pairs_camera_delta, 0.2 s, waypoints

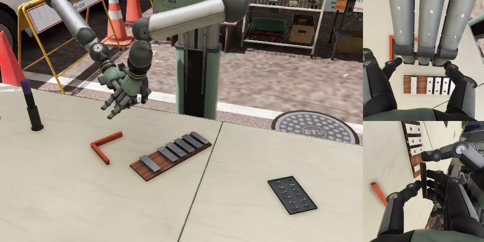R -197 -67 1248, 50 84 -22, 35 -43 -83, 6, tips 0 -11 144, 23 12 146, 0 13 146, -23 13 146. L -181 -59 1231, -23 63 74, 78 -34 53, 88, tips 0 52 145, 23 -101 131, 0 -53 146, -23 -102 130. Base. Camera 808, 1 -83 -56

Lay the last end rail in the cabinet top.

R: position x=+0 y=+0 z=+0 grip=-6 thumb thumb_x=+0 thumb_y=+9 thumb_z=-4 index index_x=+0 index_y=-5 index_z=-2 middle middle_x=+0 middle_y=-6 middle_z=-2 ring ring_x=+0 ring_y=-5 ring_z=-2 | L: position x=+0 y=+0 z=+0 grip=-2 thumb thumb_x=+0 thumb_y=-2 thumb_z=+0 index index_x=+0 index_y=-2 index_z=-2 middle middle_x=+0 middle_y=+2 middle_z=+0 ring ring_x=+0 ring_y=-1 ring_z=-1 | base forward=+0 left=+0 turn_left=+0.0
